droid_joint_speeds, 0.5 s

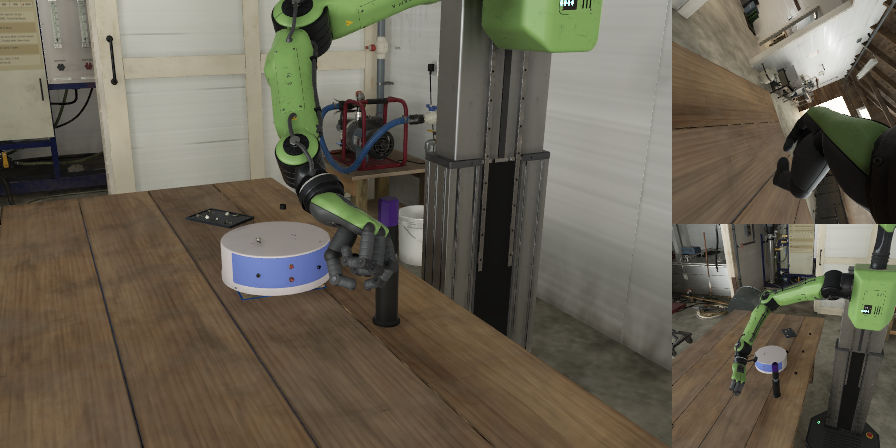R joints -36 69 79 19 29, 392 -543 153, 46 -27 -84, 77 59 23, 4, tips 18 33 106, 18 61 108, 6 44 74, -10 41 66. Torso joints 816. Base. Camera 1128 -867 508, -88 35 -31, 37 93 -1

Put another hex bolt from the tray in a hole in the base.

[0.00, -0.06, -0.25, 0.18, 0.04, 0.96, 0.000, 0.000, 0.000, 0.000, 0.000, 0.000, 0.000, 0.000, 0.000, 0.000, 0.000, 0.000, 0.000, -0.005, 0.000, 0.097]
